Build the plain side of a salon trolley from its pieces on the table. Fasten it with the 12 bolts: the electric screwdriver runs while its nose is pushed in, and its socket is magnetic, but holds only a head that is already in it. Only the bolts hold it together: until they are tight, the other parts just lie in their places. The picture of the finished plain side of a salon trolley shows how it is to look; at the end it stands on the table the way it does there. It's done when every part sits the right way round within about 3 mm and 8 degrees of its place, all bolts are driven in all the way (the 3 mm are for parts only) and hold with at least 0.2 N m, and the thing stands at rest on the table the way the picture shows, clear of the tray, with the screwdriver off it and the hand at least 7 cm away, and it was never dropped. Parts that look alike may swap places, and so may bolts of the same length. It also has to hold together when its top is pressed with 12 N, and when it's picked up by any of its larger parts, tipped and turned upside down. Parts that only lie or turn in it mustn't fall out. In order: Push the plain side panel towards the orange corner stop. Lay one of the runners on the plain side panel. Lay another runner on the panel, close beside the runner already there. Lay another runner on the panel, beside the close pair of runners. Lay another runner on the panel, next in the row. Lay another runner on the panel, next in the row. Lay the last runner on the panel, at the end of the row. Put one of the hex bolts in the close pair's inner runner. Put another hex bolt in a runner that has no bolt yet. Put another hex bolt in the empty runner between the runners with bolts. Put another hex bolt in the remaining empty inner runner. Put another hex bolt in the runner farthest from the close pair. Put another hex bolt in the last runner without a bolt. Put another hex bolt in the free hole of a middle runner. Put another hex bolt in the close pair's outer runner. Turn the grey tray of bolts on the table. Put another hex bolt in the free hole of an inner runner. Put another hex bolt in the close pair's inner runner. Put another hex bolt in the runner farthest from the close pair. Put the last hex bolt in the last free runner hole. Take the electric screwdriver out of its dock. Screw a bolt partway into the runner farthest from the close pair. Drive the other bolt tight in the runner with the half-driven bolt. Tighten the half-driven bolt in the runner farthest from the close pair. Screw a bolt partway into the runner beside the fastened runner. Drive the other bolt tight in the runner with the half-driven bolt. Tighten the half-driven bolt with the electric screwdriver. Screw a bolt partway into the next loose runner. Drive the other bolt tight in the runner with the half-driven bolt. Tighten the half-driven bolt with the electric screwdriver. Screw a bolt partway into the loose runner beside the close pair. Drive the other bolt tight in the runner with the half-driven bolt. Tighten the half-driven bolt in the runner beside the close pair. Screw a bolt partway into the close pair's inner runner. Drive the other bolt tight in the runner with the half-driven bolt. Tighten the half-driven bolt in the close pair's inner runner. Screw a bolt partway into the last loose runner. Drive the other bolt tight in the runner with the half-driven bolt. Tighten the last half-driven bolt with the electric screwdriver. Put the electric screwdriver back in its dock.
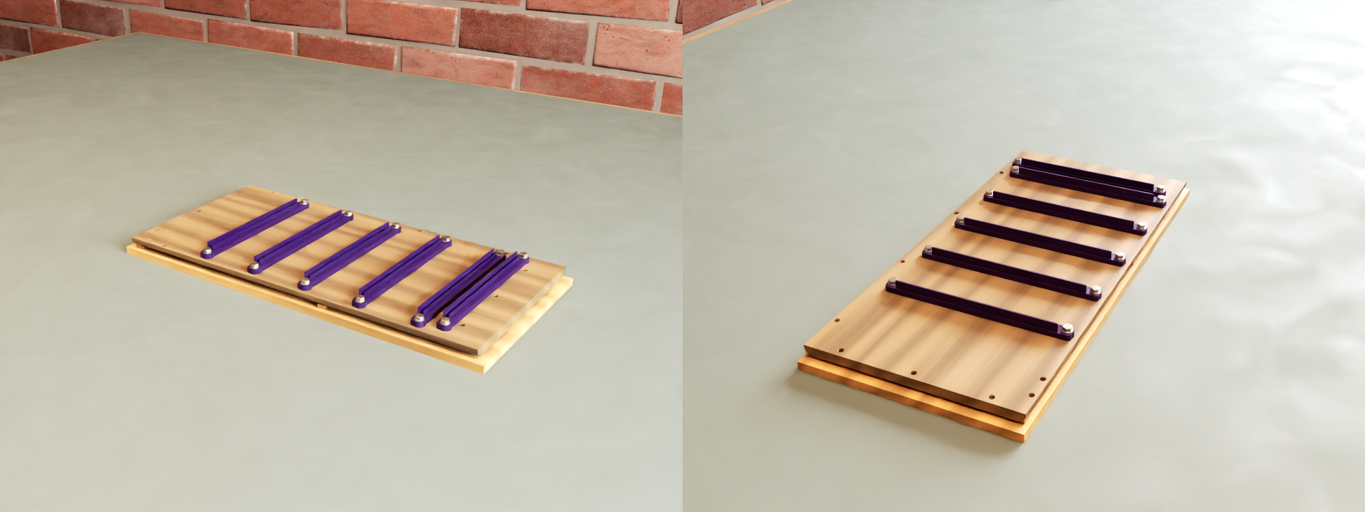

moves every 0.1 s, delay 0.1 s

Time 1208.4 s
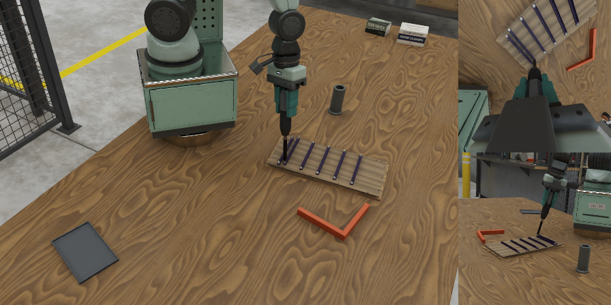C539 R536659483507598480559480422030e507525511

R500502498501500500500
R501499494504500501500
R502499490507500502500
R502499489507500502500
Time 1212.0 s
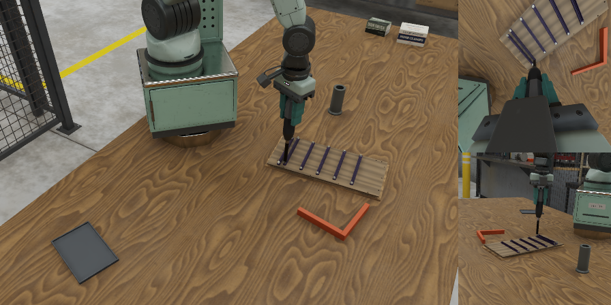C539 R538657475502600501560500420030e497528483

R500496501499499500500
R500497503497497500500
R500498506495495499500
R500499509492492499500
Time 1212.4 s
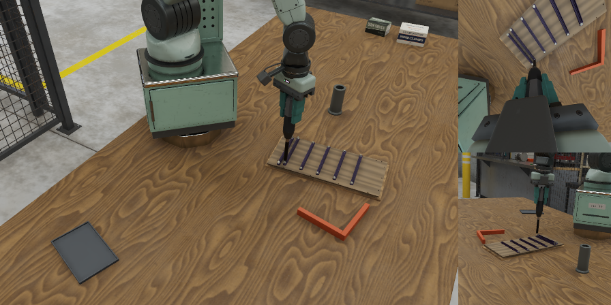C539 R538657475502600498562497422030e497527485

R501499510490490499500
R501500511489489498500
R500500510490490498500
R499500509492492499500
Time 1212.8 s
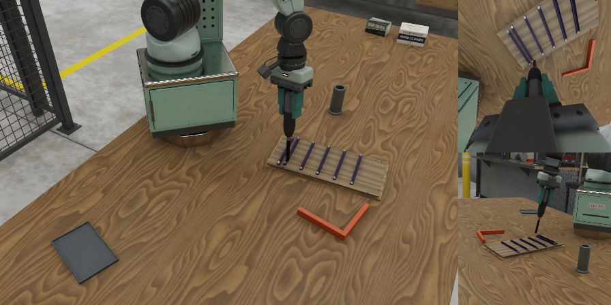C539 R538657480506599484573485433030e501525497

R499500506494495499500
R499500503
hold
hold
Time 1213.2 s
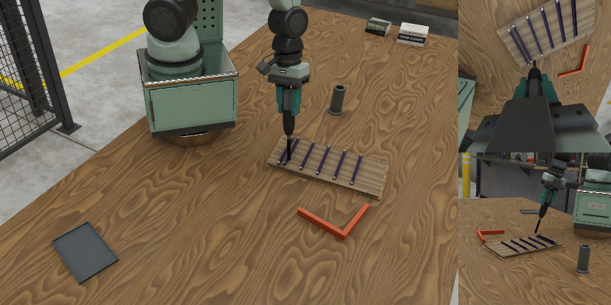C539 R538657482508597478576480439030e505524507

hold
Re498500495
hold
hold
R500499501
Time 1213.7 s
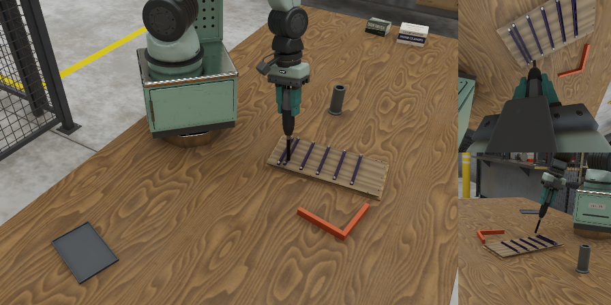C539 R538657482508597478577480439030e504524506

hold
hold
R500499500
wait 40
R500499499501499500500
R499498495504499499500
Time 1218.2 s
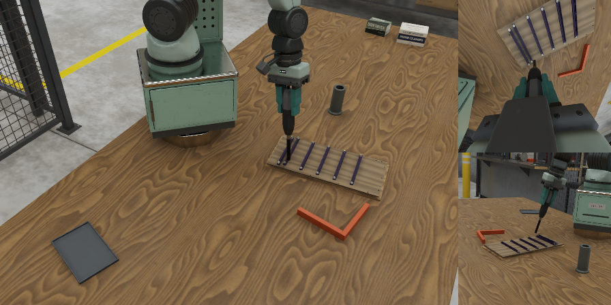C539 R538657482508597479577480439030e504524505

R497498490507500498500
R500498492512496498500
R504498495515493497500
R501498486517495496500
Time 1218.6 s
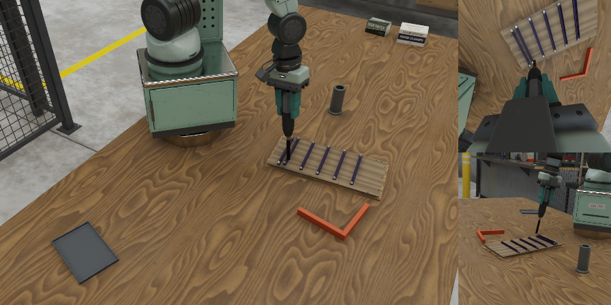C539 R537657479511599491579486440030e498524494

R491500469517502496500
R487501467514504496500
R491501479509503497500
R497500491504501499500
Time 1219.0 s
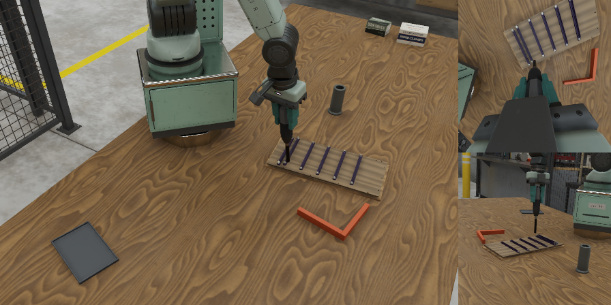C539 R534657468517598513577495437030e480531467

hold
hold
hold
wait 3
R500499500501500500500
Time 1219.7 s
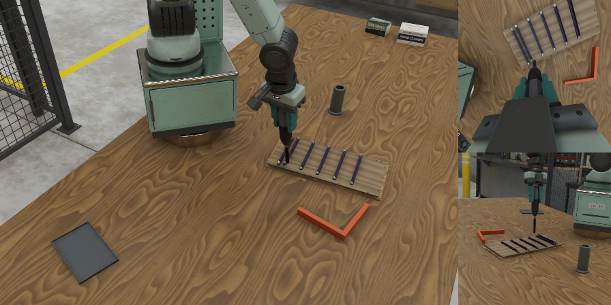C539 R534657467517597515577496436030e477533464

hold
hold
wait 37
R500500501500500501500
hold
